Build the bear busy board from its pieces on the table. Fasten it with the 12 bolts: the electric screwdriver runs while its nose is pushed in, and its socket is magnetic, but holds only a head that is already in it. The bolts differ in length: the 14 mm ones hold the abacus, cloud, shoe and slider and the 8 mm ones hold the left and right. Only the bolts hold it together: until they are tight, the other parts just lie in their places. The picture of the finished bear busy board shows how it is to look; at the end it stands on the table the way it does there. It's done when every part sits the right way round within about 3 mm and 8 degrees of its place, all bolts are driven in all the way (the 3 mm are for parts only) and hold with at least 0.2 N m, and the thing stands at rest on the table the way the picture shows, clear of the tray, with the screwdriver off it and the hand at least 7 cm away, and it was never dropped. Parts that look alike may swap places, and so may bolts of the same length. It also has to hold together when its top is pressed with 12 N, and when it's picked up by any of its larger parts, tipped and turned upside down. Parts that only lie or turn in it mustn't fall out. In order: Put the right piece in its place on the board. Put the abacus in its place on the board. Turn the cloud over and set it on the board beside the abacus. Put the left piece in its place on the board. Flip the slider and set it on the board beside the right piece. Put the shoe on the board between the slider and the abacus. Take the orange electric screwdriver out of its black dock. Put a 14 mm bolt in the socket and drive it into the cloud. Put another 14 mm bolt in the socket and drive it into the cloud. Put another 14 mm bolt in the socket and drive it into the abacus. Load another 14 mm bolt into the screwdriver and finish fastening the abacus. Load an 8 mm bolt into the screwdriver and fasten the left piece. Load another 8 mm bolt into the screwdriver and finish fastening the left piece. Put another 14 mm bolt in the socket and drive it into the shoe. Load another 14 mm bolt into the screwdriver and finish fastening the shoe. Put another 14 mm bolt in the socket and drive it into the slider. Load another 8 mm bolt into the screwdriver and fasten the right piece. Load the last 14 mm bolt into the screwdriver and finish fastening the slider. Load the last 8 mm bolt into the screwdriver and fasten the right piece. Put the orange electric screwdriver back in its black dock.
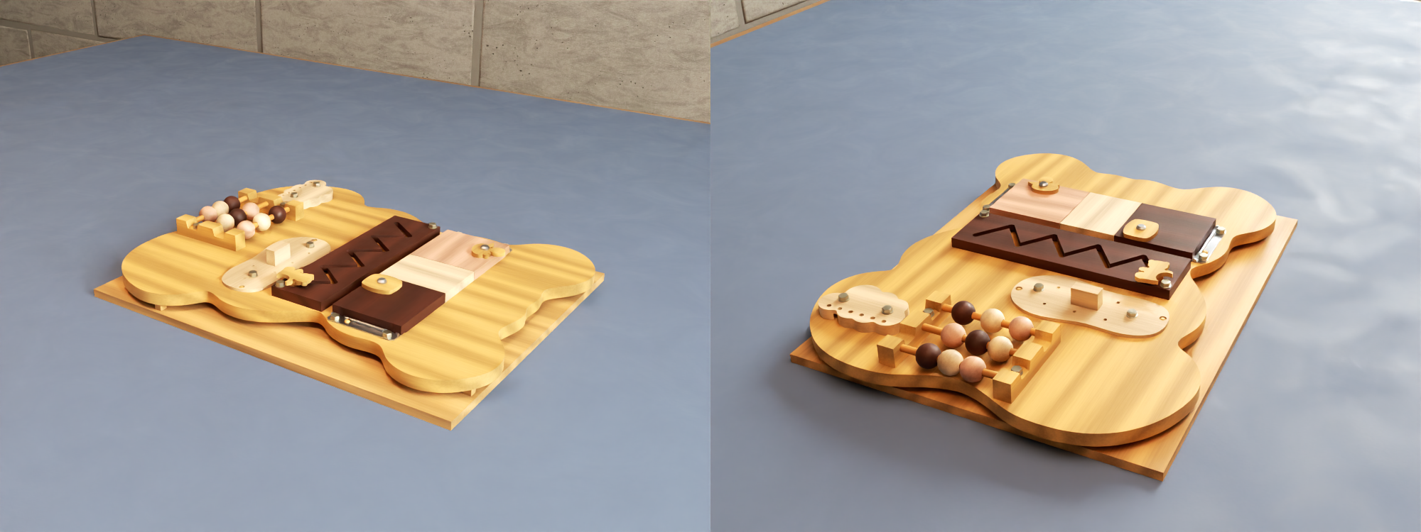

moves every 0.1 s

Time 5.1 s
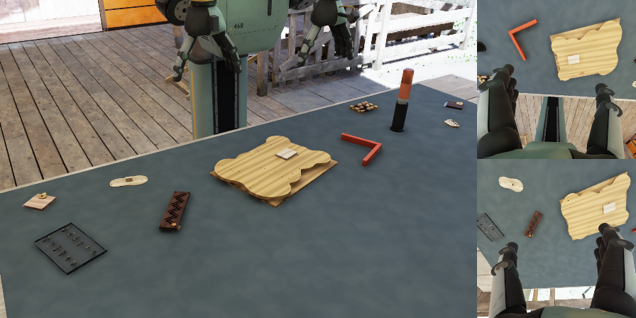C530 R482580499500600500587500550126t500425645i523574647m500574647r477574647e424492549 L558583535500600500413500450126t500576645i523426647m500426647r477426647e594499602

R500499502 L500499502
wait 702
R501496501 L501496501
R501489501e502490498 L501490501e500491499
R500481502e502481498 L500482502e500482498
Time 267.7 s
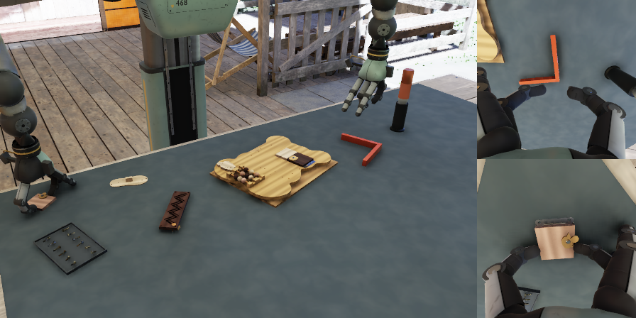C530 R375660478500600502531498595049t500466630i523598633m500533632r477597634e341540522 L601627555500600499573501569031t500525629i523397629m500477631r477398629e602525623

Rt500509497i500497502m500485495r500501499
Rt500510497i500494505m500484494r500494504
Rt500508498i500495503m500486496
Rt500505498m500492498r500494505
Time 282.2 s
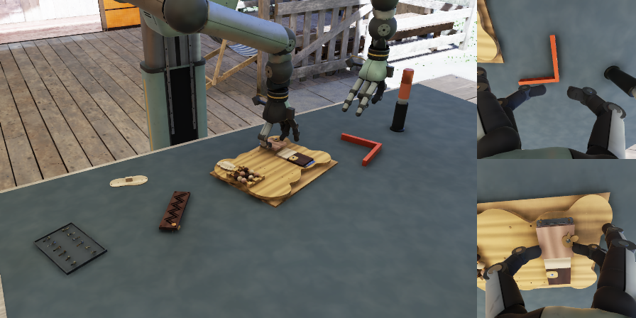C530 R528651538499600502568499573045t500468629i523578645m500531631r477577645e470548505 L602627555499600499573501569031t500525629i523397629m500477631r477398629e602524623

R498503501t500504499i500502499r500502499
Ri500504498m500493498r500504499
Ri500505497m500494498r500505498
R498499500t500503499i500506497r500506497
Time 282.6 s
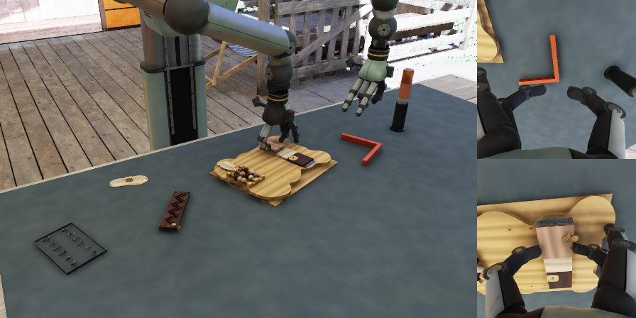C530 R528652538499600503569499573045t500468629i523581643m500531631r477581643e471548505 L602627555499600499573501569031t500525629i523397629m500477631r477398629e602524623

Ri500506497r500505497
Ri500505497r500505497
Ri500504498m500495498r500504498
Ri500503498r500504498
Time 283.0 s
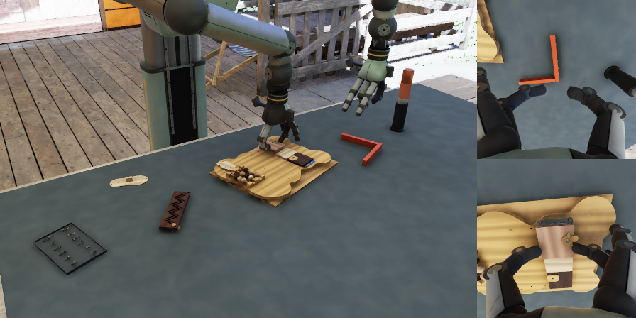C530 R528652538499600503569499573045t500468629i523588640m500531631r477588640e470548505 L602627555499600499573501569031t500525629i523397629m500477631r477398629e602524623

Ri500503499
Ri500502499
Rr500501499
hold
hold
hold
Rr500501500
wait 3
Ri500501499
hold
Rr500500499
hold
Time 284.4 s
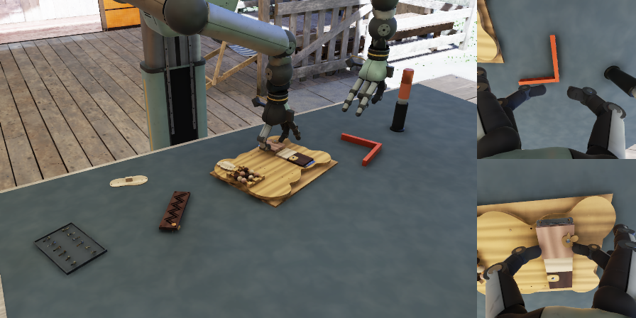C530 R528652538499600503569499573045t500468629i523591638m500531631r477591639e470548505 L602627555499600499573501569031t500525629i523397629m500477631r477398629e602524623

hold
Rr500501500
hold
hold
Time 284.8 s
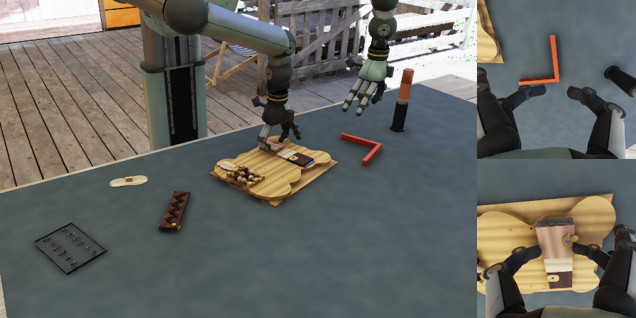C530 R528652538499600503569499573045t500468629i523591638m500531631r477592638e470548505 L602627555499600499573501569031t500525629i523397629m500477631r477398629e602524623

hold
hold
hold
Rr500500499
hold
Rr500499500
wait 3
Rr500501500
hold
hold
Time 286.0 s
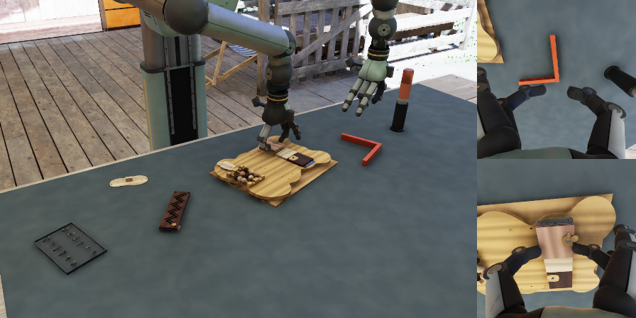C530 R528652538499600503569499573045t500468629i523591638m500531631r477591638e470548505 L602627555499600499573501569031t500525629i523397629m500477631r477398629e602524623

hold
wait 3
R500502500501500500500
R500504499
R500504499501500499500
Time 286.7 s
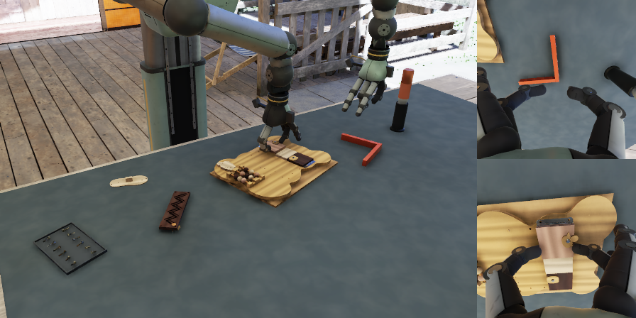C530 R528653538498600504569498573045t500468629i523591638m500531631r477591638e470549506 L602627555499600499573501569031t500525629i523397629m500477631r477398629e602524623

hold
R499500499
R499500500
R499501500
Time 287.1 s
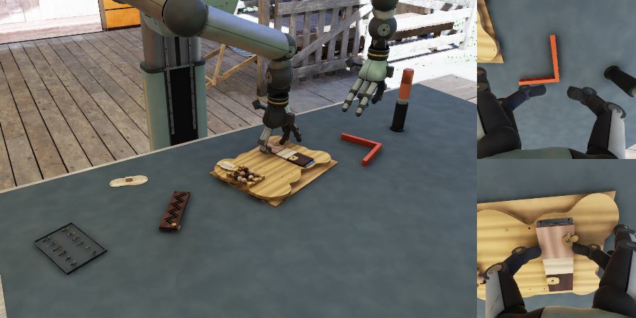C530 R529654537499600504569497573045t500468629i523591638m500531631r477591638e470550505 L602627555500600499573501569031t500525629i523397629m500477631r477398629e602524623

hold
hold
R498500501
hold
hold
hold
hold
hold
hold
hold
hold
Rm500495499
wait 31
Rt500502499m500497499
Rt500501500m500499500
Rt500499500m500501500
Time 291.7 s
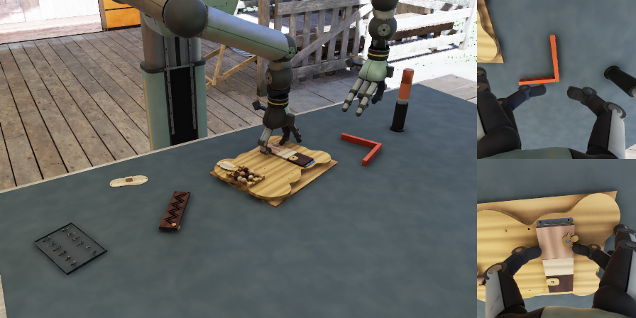C530 R529655537499600504569497573045t500468629i523591638m500531631r477591638e470550505 L602627555499600499573501569031t500525629i523397629m500477631r477398629e602524623

hold
R499499500t500498500m500502500
Rm500502501
R499498500t500498500i500501499m500501500r500501499
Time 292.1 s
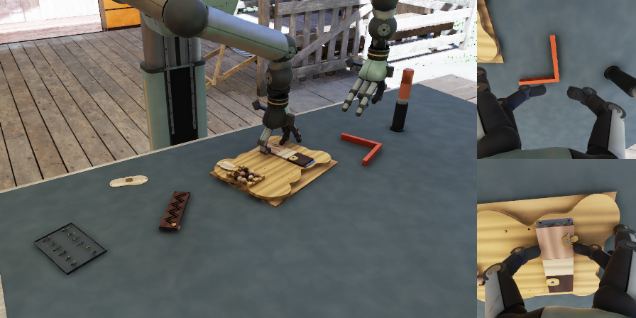C530 R529655537499600504569497573048t500467629i523591638m500533632r477591638e470550505 L602627555499600499573501569031t500525629i523397629m500477631r477398629e602524623

Rt500499500i500506496m500499500r500506495
R499496500i500508494m500499499r500509494
R499492499i500508494r500509493
R499488499t500501499i500507495r500506495
